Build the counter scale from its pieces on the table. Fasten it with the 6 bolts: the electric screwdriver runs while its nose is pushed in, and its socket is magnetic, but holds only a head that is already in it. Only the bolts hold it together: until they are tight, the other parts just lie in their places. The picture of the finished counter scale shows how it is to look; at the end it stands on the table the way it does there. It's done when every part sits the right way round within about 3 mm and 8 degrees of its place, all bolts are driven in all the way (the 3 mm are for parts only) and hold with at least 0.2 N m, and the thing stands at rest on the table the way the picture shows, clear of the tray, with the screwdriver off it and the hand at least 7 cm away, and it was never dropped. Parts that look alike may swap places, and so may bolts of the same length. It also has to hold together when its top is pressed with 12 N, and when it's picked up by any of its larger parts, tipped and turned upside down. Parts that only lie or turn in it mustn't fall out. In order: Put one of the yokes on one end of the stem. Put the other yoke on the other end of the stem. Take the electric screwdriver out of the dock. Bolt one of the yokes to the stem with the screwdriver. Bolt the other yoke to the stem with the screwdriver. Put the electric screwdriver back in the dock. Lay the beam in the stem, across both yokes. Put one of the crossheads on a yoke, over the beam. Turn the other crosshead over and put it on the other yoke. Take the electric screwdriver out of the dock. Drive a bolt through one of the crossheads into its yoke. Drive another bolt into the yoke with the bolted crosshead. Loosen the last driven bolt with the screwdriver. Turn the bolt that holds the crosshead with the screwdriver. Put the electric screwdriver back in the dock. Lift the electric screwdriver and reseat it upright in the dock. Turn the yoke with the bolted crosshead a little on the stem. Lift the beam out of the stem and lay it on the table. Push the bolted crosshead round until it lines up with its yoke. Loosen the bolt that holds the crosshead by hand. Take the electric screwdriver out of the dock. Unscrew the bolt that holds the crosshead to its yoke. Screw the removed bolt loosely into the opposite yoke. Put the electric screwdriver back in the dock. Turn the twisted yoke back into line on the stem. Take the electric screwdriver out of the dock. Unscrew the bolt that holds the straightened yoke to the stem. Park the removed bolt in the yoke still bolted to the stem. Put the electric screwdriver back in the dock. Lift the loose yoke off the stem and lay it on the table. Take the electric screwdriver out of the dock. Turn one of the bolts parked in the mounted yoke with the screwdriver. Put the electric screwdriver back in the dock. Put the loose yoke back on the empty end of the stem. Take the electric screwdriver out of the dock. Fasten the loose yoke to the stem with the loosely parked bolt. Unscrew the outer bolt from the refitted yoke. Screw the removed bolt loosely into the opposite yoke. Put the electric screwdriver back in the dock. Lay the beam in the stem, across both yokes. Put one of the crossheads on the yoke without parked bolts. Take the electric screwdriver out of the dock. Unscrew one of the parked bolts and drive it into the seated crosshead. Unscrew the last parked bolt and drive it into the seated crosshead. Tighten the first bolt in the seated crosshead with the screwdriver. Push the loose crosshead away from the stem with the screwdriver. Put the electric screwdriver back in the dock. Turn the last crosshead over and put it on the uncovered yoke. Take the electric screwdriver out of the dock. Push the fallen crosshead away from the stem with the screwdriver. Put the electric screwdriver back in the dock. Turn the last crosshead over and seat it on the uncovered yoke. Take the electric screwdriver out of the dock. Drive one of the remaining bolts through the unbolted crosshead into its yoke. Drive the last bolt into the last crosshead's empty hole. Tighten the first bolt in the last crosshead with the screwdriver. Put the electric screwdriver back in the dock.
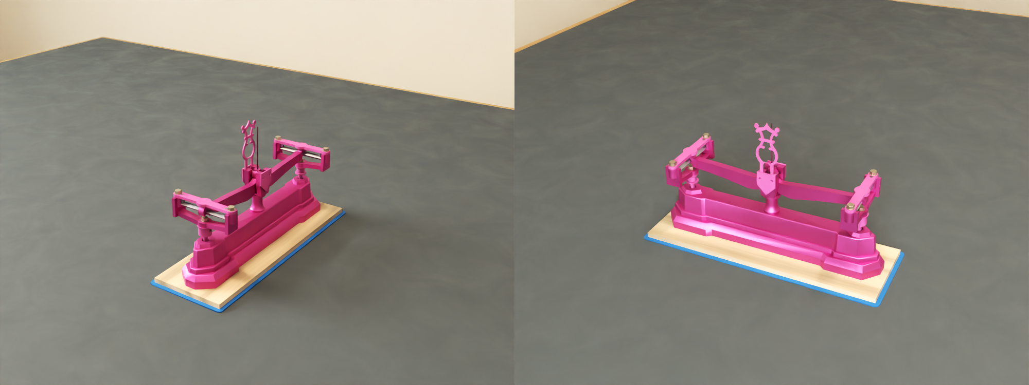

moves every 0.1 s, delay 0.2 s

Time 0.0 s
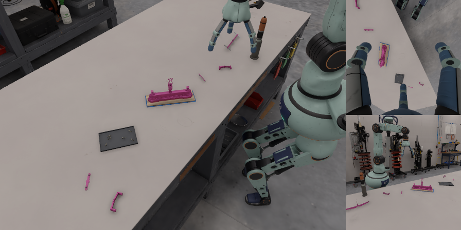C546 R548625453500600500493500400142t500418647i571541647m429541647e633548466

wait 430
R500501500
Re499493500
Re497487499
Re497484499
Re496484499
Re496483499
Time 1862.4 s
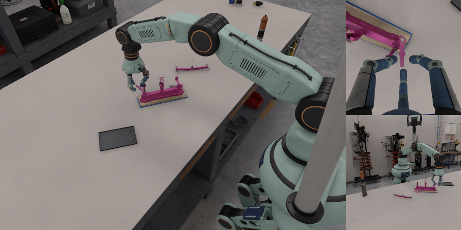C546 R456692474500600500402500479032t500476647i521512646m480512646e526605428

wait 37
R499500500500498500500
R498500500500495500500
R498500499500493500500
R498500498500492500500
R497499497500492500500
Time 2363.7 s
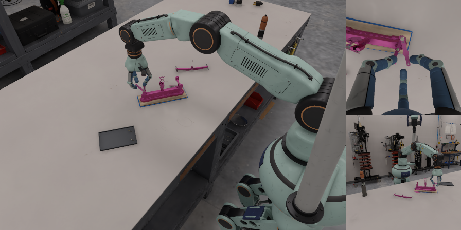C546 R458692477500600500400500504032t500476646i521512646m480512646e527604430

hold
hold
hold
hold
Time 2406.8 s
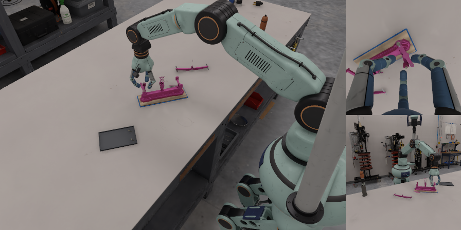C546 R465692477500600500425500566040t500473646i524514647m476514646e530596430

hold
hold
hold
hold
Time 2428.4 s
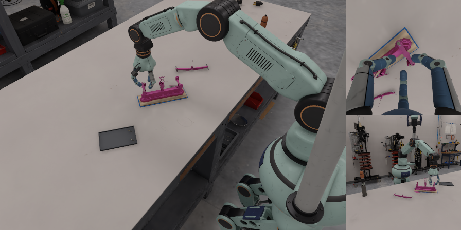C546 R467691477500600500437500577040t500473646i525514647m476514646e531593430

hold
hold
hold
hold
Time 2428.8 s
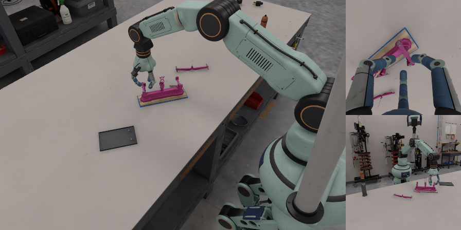C546 R467691477500600500437500577040t500473646i525514647m476514646e531593430

hold
Ri497498499
hold
hold
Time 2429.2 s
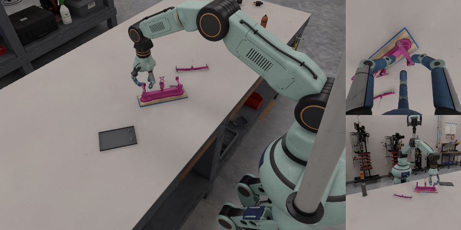C546 R467691477500600500437500577040t500473646i525514647m476514646e531593430

hold
hold
hold
hold
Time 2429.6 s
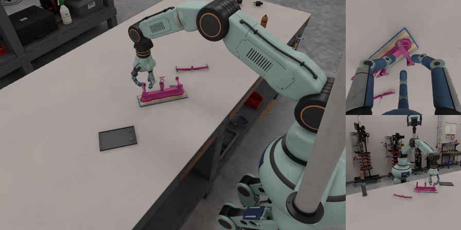C546 R467691477500600500437500577040t500473646i525514647m476514646e531593430

hold
hold
hold
hold
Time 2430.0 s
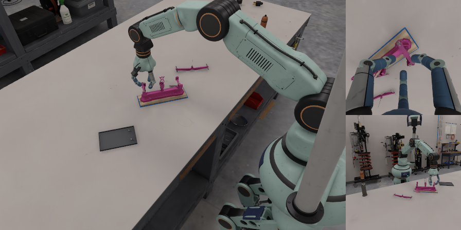C546 R467691477500600500437500577040t500473646i525514647m476514646e531593430

Ri496498499
hold
hold
hold
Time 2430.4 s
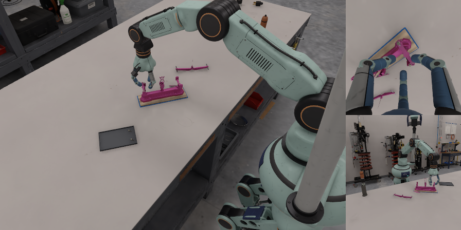C546 R467691477500600500437500577040t500473646i524514647m476514646e531593430

hold
hold
hold
hold
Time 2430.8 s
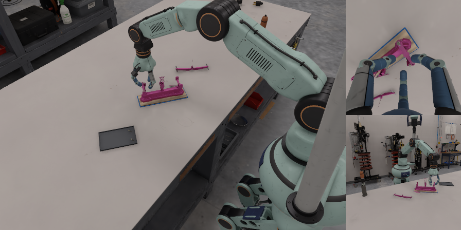C546 R467691477500600500437500577040t500473646i524514647m476514646e531593430

hold
hold
hold
hold
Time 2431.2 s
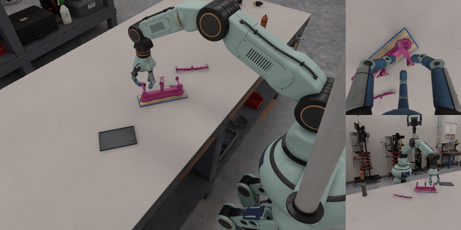C546 R467691477500600500437500577040t500473646i524514647m476514646e531593430

hold
hold
hold
Ri496498498
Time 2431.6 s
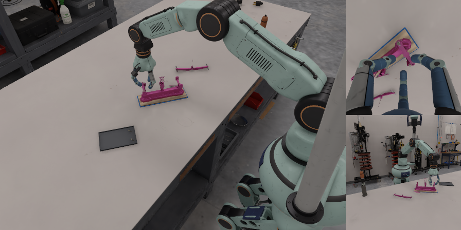C546 R467691477500600500437500577040t500473646i524514647m476514646e531593430

hold
hold
hold
hold
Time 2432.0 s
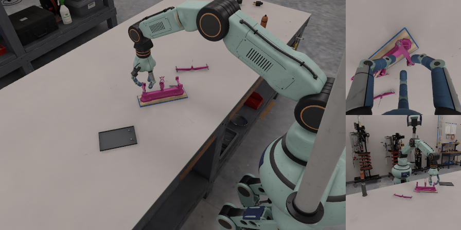C546 R467691477500600500437500577039t500473646i524514646m476514646e531593430

Ri497499499
hold
hold
hold
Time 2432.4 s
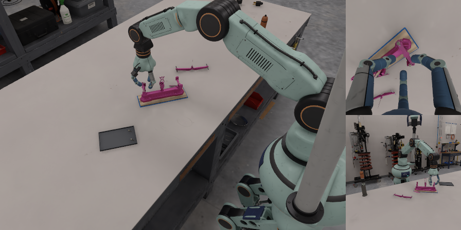C546 R467691477500600500437500577040t500473646i524514646m476514646e531593430

Ri496498499
Ri496498500
hold
hold
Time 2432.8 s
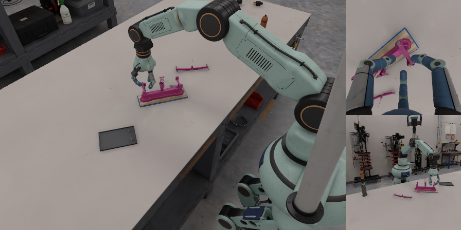C546 R467691477500600500437500577040t500473646i524514646m476514646e531593430

hold
hold
Ri497498499
hold
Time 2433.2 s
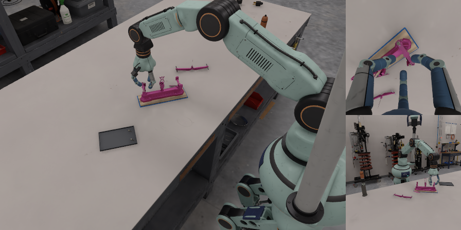C546 R467691477500600500437500577040t500473646i524514647m476514646e531593430

hold
hold
hold
Ri498499499
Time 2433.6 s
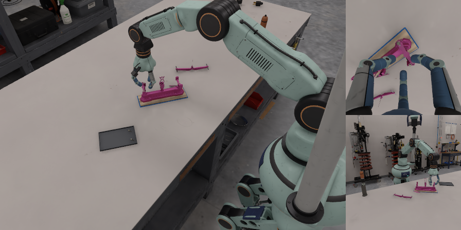C546 R467691477500600500437500577039t500473646i524514647m476514646e531593430

hold
R500500500500499500500
hold
R499500500500497500500
